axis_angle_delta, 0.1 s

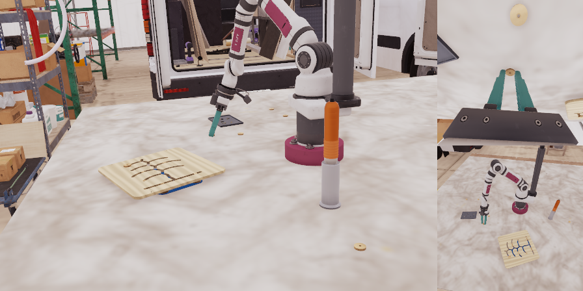R 260 -319 14, 37 -7 -93, 19 98 0, 21. Camera 439 1155 443, -13 -94 -31, -99 15 -6

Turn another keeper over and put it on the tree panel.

position: 0.1 -0.1 0.2; rotation: -0.27 0.92 -0.30 0.1; gripper: 1.6
